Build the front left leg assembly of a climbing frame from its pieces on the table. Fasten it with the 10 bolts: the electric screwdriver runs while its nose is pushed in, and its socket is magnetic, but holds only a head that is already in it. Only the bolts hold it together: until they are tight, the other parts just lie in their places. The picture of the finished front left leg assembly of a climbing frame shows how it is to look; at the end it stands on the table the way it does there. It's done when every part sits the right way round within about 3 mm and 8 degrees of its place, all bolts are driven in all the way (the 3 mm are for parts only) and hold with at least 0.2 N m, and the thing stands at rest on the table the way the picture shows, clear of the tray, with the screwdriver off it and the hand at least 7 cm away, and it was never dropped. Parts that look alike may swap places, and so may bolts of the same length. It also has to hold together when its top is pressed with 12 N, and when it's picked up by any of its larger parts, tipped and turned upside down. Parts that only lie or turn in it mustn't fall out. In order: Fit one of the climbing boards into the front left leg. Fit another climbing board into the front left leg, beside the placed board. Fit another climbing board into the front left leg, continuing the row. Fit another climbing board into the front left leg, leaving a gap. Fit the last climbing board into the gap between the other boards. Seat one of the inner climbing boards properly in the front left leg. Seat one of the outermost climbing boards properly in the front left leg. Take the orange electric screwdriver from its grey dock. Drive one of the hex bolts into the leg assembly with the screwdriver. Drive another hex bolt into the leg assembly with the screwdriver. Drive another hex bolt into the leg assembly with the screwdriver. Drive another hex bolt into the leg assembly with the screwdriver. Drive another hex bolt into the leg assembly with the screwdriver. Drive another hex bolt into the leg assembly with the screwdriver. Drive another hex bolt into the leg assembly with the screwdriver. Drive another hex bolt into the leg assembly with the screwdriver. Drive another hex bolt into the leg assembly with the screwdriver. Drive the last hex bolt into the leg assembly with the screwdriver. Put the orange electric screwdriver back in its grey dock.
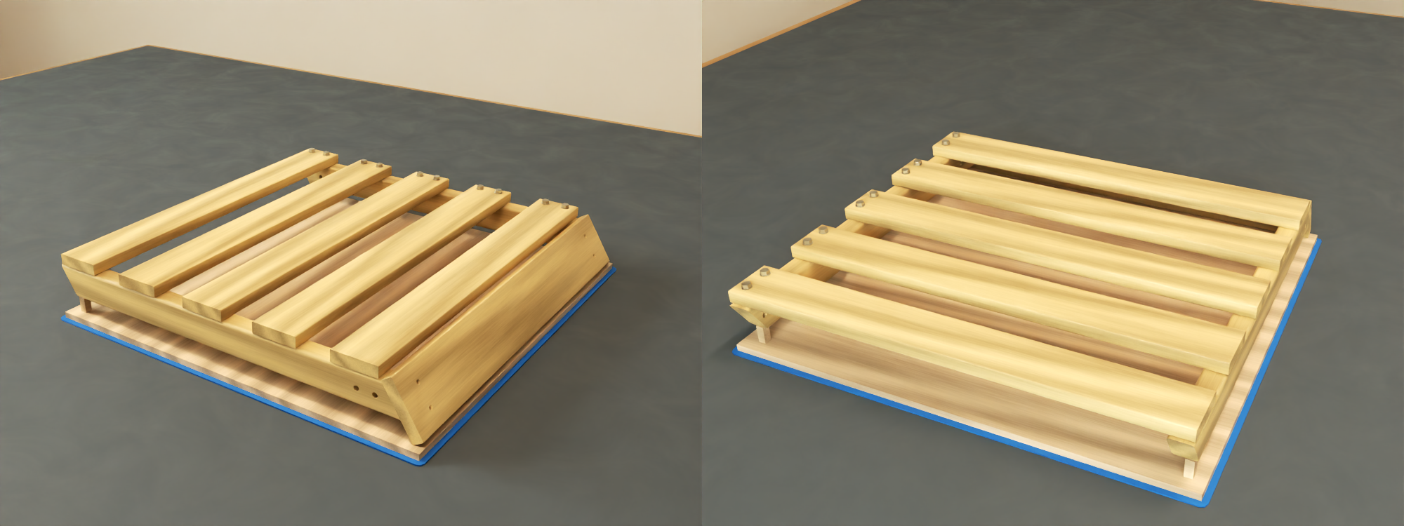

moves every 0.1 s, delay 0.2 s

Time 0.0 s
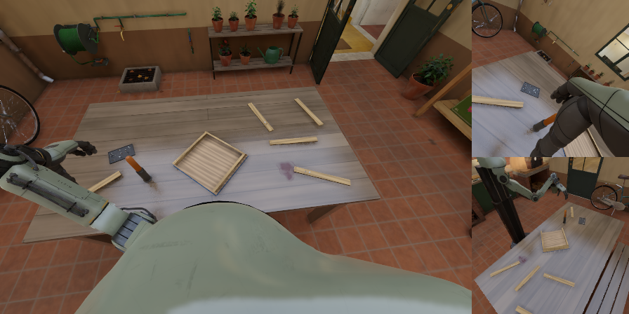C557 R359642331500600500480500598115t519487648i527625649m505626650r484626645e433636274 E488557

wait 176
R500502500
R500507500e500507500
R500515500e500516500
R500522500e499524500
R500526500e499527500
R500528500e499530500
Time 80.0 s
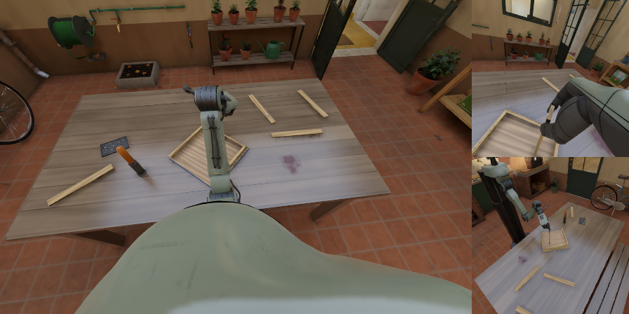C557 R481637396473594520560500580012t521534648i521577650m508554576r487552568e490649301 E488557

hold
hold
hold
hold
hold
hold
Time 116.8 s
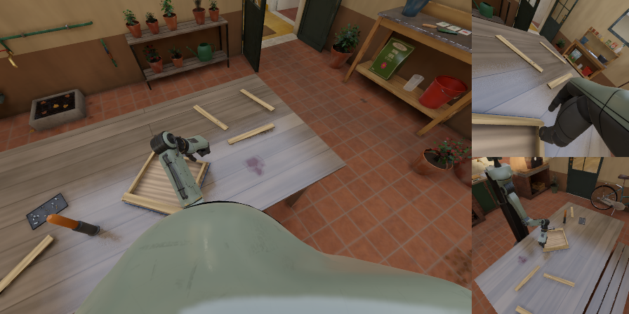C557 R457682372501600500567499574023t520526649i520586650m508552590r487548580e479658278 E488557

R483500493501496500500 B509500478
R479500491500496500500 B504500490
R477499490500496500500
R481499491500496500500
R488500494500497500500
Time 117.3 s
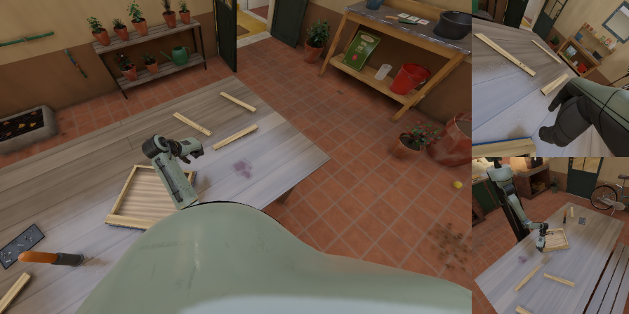C557 R447682368502600500562499578023t520526649i520586650m508552590r487548580e476658276 E488557

R494500498
R497500499
hold
hold
hold
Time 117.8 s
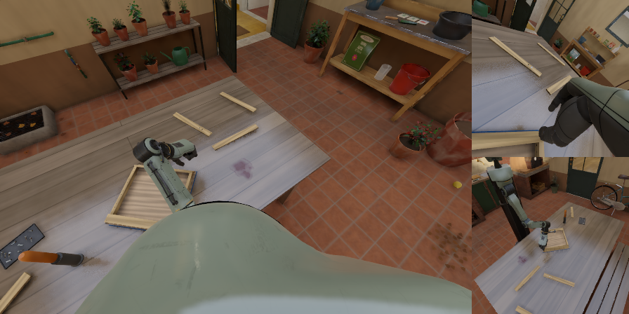C557 R442682366502600500559498581023t520526649i520586650m508552590r487548580e475658276 E488557

hold
hold
hold
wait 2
Ri500499499
R502500502500499500500t500497500i500503499
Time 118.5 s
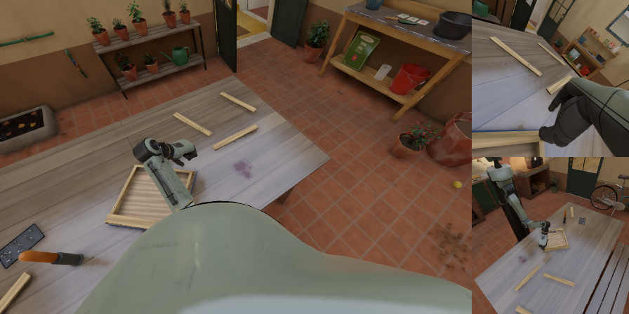C557 R442682366502600500559499581023t520526649i520586650m508552590r487548580e475658276 E488557

R505501505500497500500t500496500i500504500
R512503512500493500500
R519505519500489500500
R526507525500485500500
R530508529501482500500
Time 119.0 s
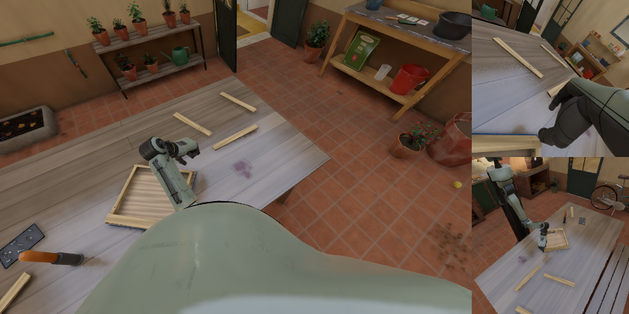C557 R447683372502600500551499586029t520523649i520590650m508552590r487548580e479659276 E488557

R533508532501481500500
R536509533501481500500
R537509534501481500500
R536509534501480500500
R535509535502480500500
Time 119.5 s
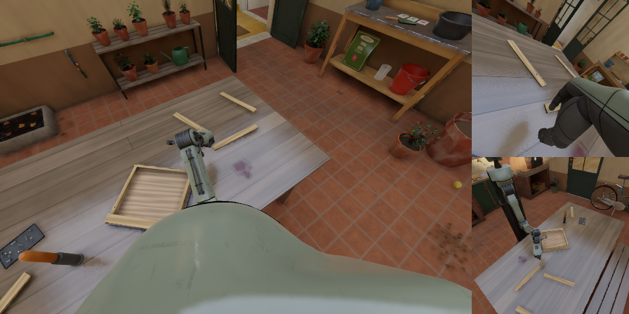C557 R465688389503600500517500599029t520523649i520590650m508552590r487548580e488659280 E488557

R535509535502481500500
R535509534501481500500
R536509533501480500500
R537509533501480500500
R536509533501481500500
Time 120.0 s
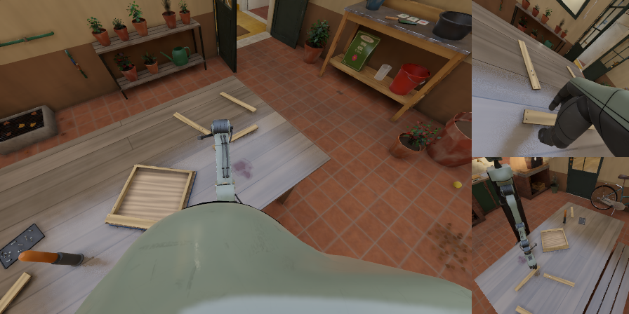C557 R484694408503600501479500598029t520523649i520590650m508552590r487548580e497654294 E488557

R532508530501482500500
R528507525501484500500
R520505518501489500500
R513503512501493500500
R507501506501496500500
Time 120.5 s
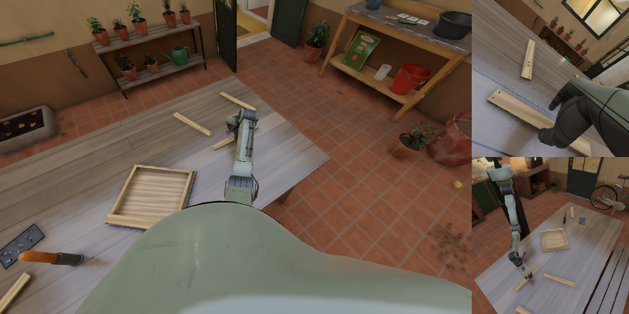C557 R499698423503600502450500587029t520523649i520590650m508552590r487548580e507641311 E488557

hold
hold
hold
hold
hold
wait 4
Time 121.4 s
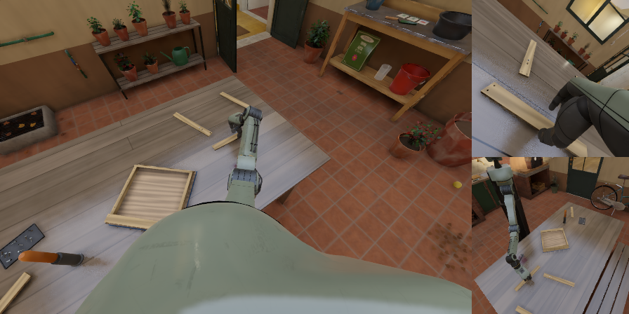C557 R501699424503600503447499585029t520523649i520590650m508552590r487548580e509639314 E488557

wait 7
R499501499
R498504499
R498508498500501500500
R499512497
R499514497500501500500
R499513498
R499510499
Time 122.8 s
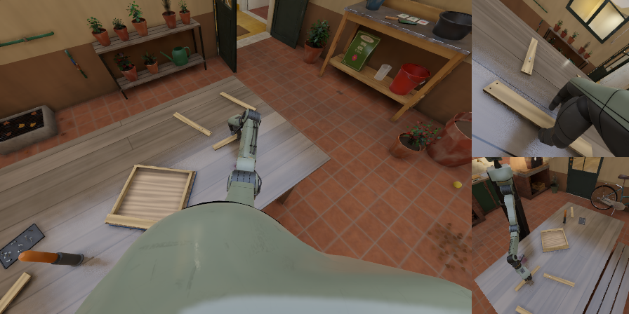C557 R500703423503600503448499586029t520523649i520590650m508552590r487548580e508640312 E488557

R500505500
R500503500
hold
Rt499501500
Rt499503500i499497500
Rt499506500i500494500
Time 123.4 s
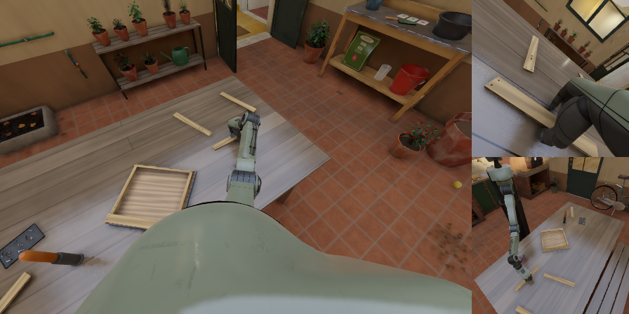C557 R500706424503600503448499586030t520522649i520590650m508552590r487548580e508640313 E488557

hold
Ri501493500
Rt500505500i501493500
Rt500505500i501493500
Rt500505500i501493500
Rt500506500i501493500
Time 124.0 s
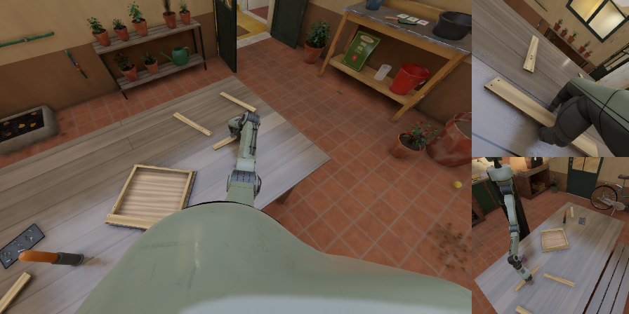C557 R500705424503600503448499586022t519526649i520582651m508552590r487548580e508640313 E488557

Rt500503499i500497499
Rt501507499i501492498m500500499r500500499
Rt501512497i502487496m500500496r500500497
Rt501516496i502484495r500500496
Rm500500496
